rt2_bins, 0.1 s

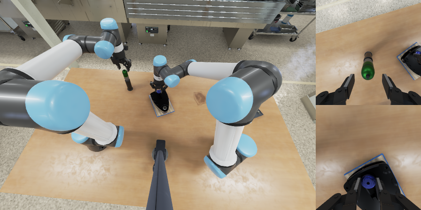R 457 42 80, 0 1 -100, -10 -100 -1, 32. L 506 290 240, 1 0 -100, -26 -97 0, 60. Camera -95 5 846, 48 4 -88, 8 -100 0

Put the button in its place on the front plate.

0 127 128 127 133 127 128 172 128 128 128 128 128 128 76
